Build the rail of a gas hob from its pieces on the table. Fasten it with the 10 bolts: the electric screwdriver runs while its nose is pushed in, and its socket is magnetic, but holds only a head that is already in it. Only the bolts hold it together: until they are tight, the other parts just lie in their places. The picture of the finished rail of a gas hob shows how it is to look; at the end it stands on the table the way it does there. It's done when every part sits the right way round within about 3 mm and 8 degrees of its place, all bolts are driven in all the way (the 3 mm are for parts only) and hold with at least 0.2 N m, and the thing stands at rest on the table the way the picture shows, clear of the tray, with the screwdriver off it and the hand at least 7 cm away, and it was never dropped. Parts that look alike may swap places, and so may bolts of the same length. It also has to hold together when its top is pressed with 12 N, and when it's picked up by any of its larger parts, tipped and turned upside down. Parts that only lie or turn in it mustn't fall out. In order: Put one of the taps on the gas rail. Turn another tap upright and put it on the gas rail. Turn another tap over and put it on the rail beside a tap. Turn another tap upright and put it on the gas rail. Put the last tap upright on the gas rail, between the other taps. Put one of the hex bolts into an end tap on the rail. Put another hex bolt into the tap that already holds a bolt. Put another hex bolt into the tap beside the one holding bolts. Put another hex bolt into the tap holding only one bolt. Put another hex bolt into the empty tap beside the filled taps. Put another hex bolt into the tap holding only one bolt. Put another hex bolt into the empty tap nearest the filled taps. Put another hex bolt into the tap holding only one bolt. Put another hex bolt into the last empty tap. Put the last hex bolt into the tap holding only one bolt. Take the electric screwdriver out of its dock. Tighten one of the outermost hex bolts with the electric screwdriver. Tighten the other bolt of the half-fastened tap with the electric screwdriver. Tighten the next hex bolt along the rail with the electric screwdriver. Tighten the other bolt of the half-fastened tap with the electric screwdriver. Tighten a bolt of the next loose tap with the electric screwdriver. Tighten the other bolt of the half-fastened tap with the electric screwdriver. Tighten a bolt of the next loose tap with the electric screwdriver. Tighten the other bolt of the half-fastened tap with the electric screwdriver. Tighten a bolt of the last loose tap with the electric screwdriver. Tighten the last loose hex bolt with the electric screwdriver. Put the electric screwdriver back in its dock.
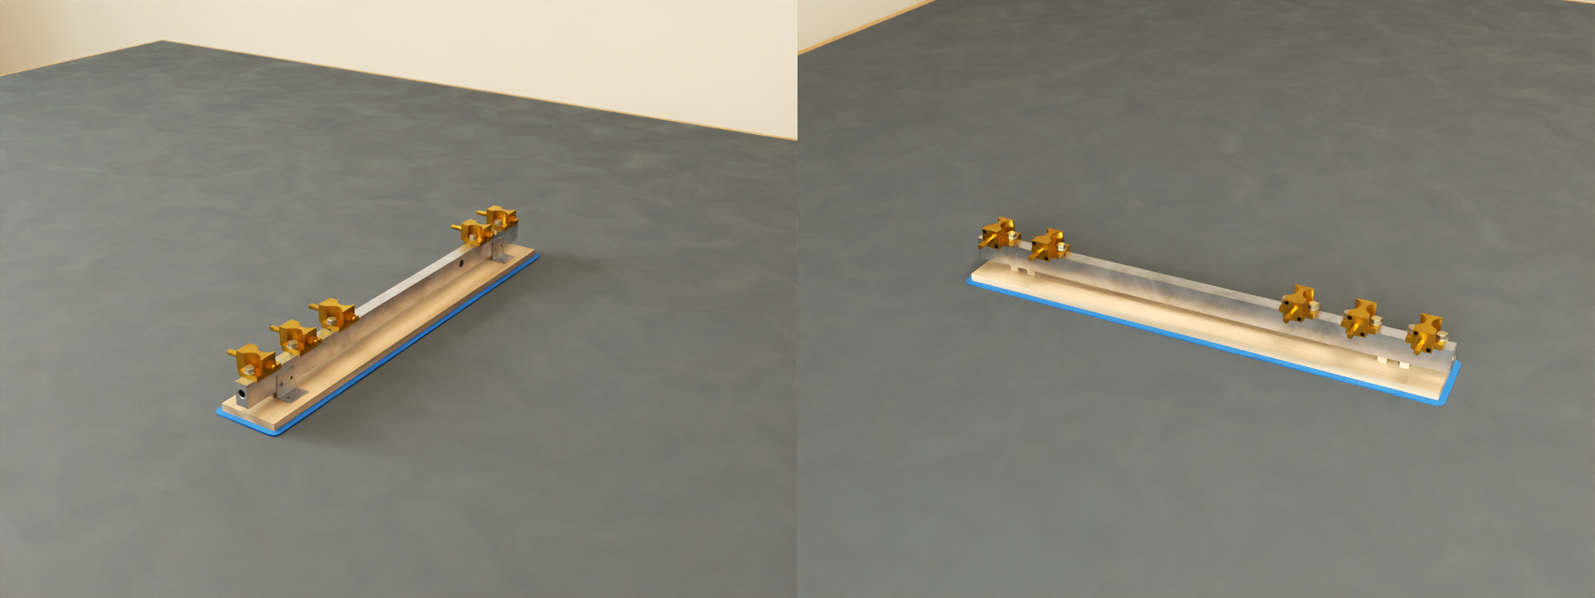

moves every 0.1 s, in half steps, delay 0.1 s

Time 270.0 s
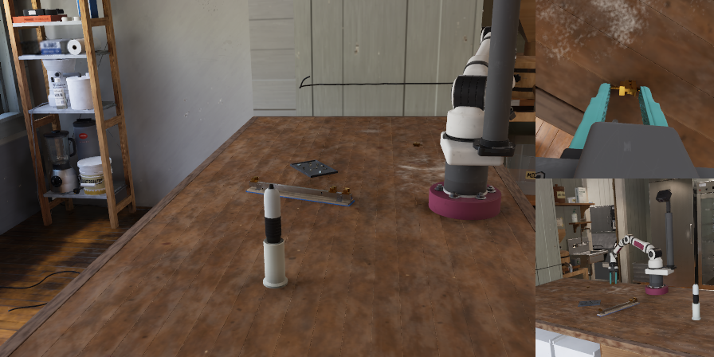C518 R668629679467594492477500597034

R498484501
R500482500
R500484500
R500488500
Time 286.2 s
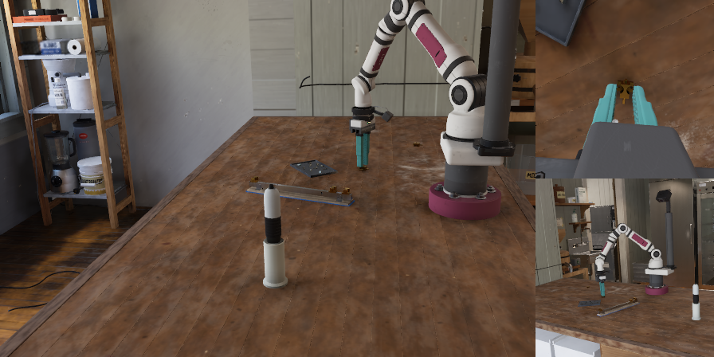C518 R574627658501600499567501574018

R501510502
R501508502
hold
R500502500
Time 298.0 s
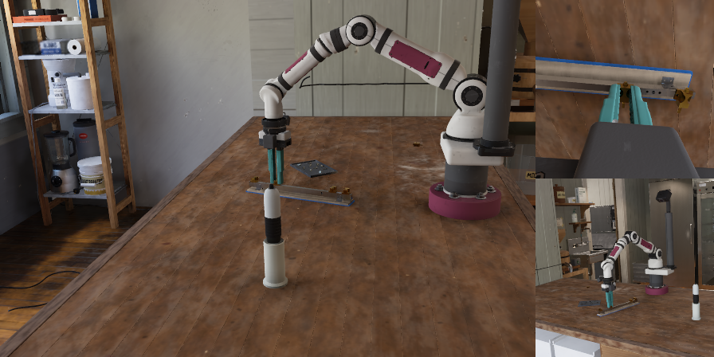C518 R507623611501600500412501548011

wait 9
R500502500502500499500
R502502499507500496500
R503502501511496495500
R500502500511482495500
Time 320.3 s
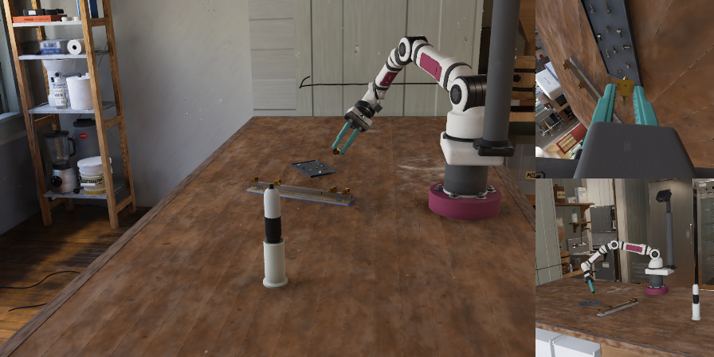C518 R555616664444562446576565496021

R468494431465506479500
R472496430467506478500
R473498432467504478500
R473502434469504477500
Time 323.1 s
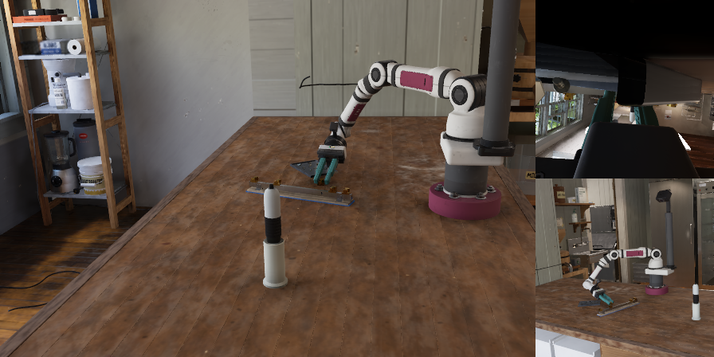C518 R538628625466539415593500463021

hold
hold
hold
hold
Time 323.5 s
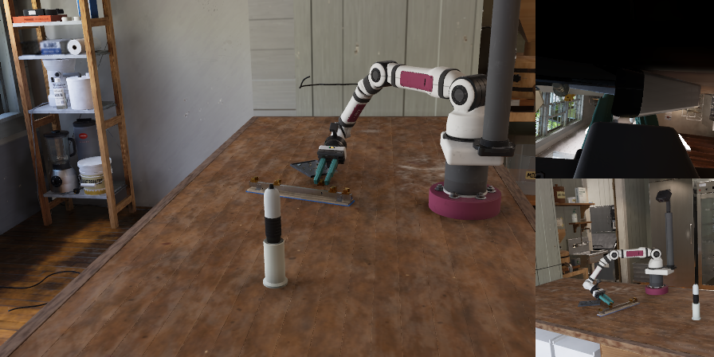C518 R538628625466539415593500463021

R500500500499500498510
hold
R500498500500500500500
hold
hold
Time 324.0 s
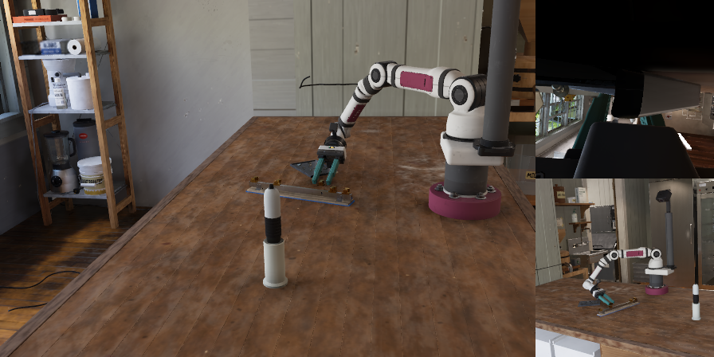C518 R538628625466539415593499463031

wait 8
R500498500
R500490500
R500478500500500500503
R502464499502500499500
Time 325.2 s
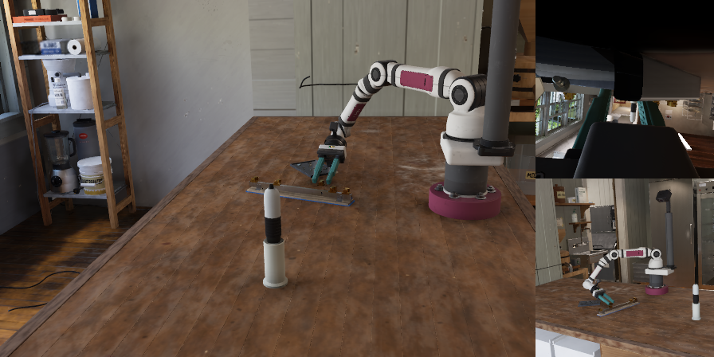C518 R538627625466539415593500463031

R502456496504498495500
R508468490509494487495
R514488484515490479500
R517504482519488474500
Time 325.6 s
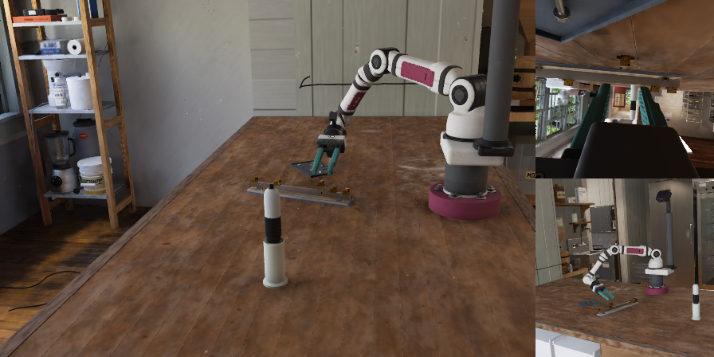C518 R539620624469544416593497464034

R515510483523488473500
R516512488526490474500
R516512492527490476500
R518512495528492477500
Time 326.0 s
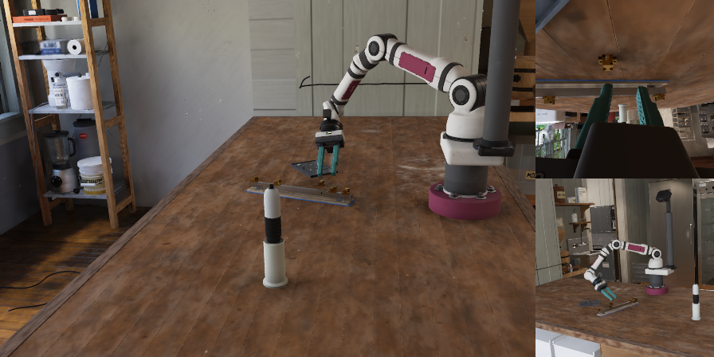C518 R542622621484561422594485469029

R515512498531492478500
R514510500532492480500
R509508504534494483500
R507506507535496487500
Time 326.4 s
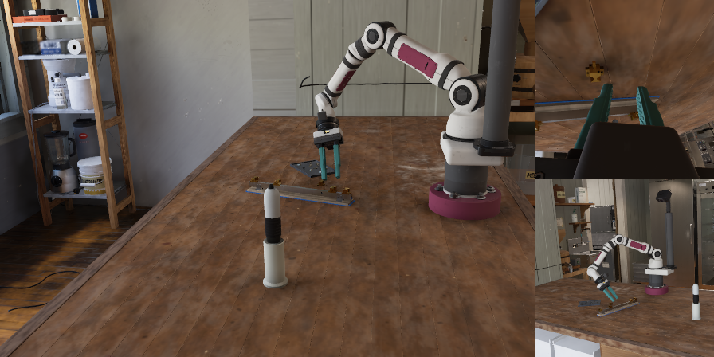C518 R546624620499578437593477470029

R502504511536496489500
R499502513537496491500
R494498516537496495500
R489496516538498500500
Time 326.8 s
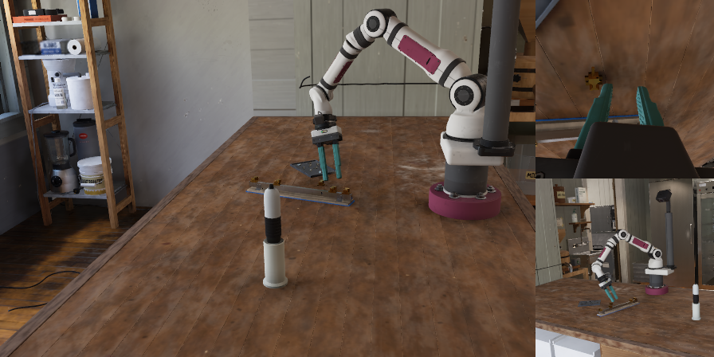C518 R546625622508591459591477467029

R484494515538498504500
R477492512533498507500
R475492509530498510500
R477494505523498509500
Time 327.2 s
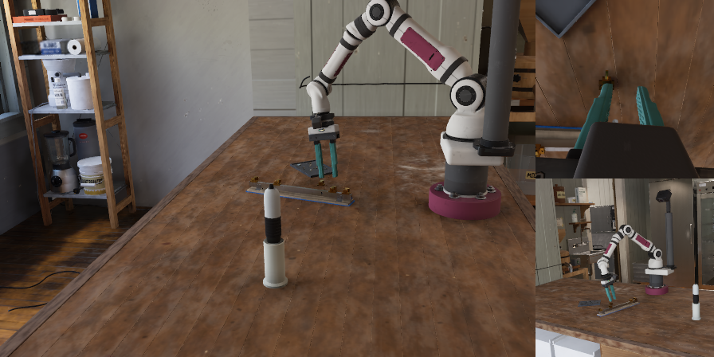C518 R543624625507598484592488463029

R484498501515500509500
R489502498512500507500
R492506498508500505500
R494508499
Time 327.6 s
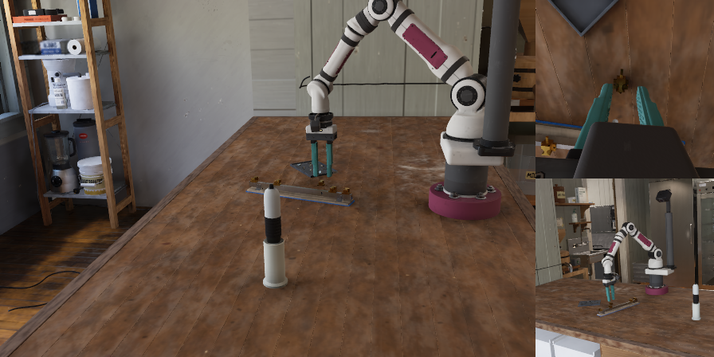C518 R540624625501600497593498463029

R497510499501500502500
hold
R500504500
hold
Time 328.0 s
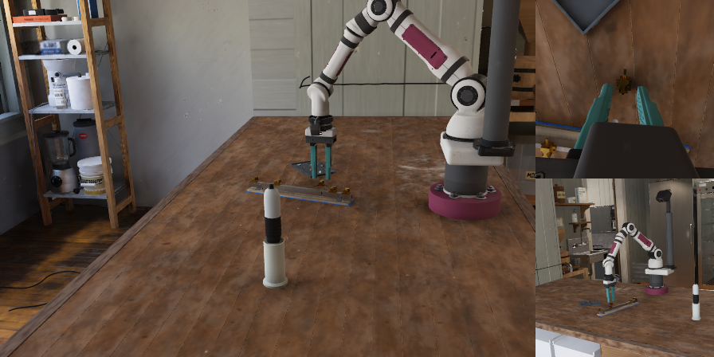C518 R539625625499600499593500463029

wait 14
R500500500500500500490
R498504501
R498510504500498500500
R499514506
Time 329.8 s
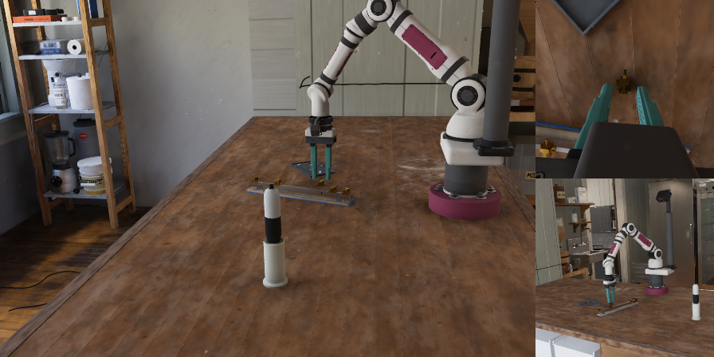C518 R539626625499600499593500463026

R500514504
R501512502
R500508500
R500504500
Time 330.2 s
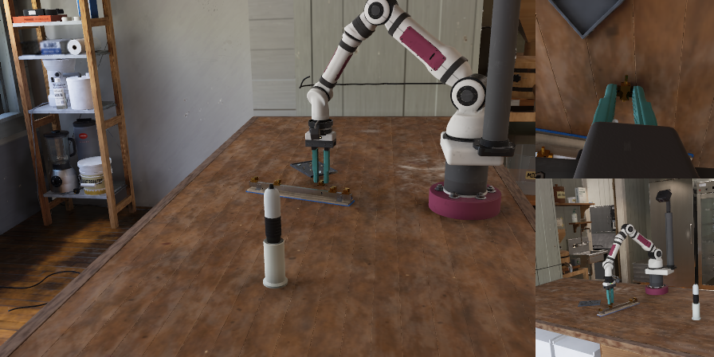C518 R539629626499600499593500464019

hold
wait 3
R500500500500500500494
hold
R500500500500500500494
